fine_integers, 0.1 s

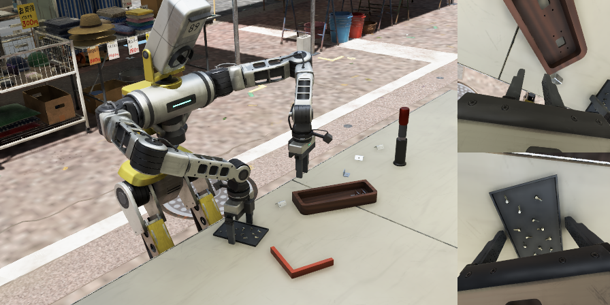R 401 -36 13, 0 0 -100, -32 95 0, 110. L 400 260 97, 0 0 -100, 27 -96 0, 33. Base. Camera 1399 -932 930, -68 59 -43, 68 73 -6
40091,-3603,1271,5097,-30961,-33,10981,40005,25972,9739,31093,4201,-43,3343,0,0,0

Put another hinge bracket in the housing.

40064,-3701,1471,5094,-30976,-29,10981,40027,25976,9761,31091,4202,-40,3343,-4,0,-2
